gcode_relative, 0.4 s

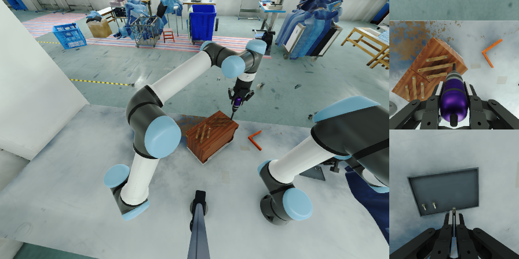R 352 -707 70, 4 12 -99, 23 97 13, 2. L 510 -145 365, -1 0 -100, 0 -100 0, 35. Camera -87 11 856, 60 9 -80, 15 -99 0

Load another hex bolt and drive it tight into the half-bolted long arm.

T1 G91 G1 X3.2 Y55.1 Z24.5 A12.5 B0.2 C-6.9 S0.0
T2 G91 G1 X-0.3 Y-0.2 Z-1.7 A0.0 B0.0 C0.0 S25.7
